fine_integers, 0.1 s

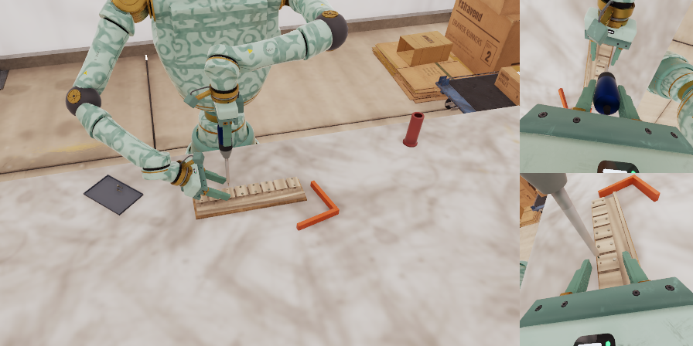R 472 -67 805, -1 81 -59, 100 1 -1, 56. L 459 -49 981, 0 -2 -100, -100 -1 0, 37. Base. Camera 1365 -165 1711, -71 16 -69, 22 98 0
47158,-6675,80519,-16493,-16529,-8375,5620,45933,-4857,98139,22177,-21999,237,3709,0,0,0

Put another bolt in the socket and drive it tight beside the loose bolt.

47102,-6660,80367,-16522,-16531,-8397,5620,45816,-4854,97982,22182,-22000,230,2698,1,4,1
